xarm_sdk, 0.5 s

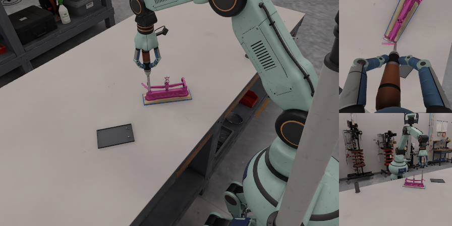R 572 -51 226, 4 0 -100, -73 68 -3, 23, tips 0 -25 145, 13 7 143, -16 7 144. Base. Camera -19 567 836, 42 -54 -73, -79 -61 -1
arm.set_servo_cartesian([572.0, -51.1, 226.5, -178.2, 1.4, -133.1])
arm.set_gripper_position(135)
arm.move_thumb(0.0, -24.8, 145.1)
arm.move_index(13.2, 7.2, 143.4)
arm.move_middle(-16.4, 7.3, 144.4)
base.move(0.0, 0.0, 0.0)

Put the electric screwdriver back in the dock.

arm.set_servo_cartesian([571.9, -51.3, 226.6, -178.1, 1.4, -133.0])
arm.set_gripper_position(46)
arm.move_thumb(-2.0, 6.1, 127.1)
arm.move_index(-9.1, -13.0, 124.0)
arm.move_middle(13.2, -11.3, 121.5)
base.move(-0.1, 0.0, 0.0)
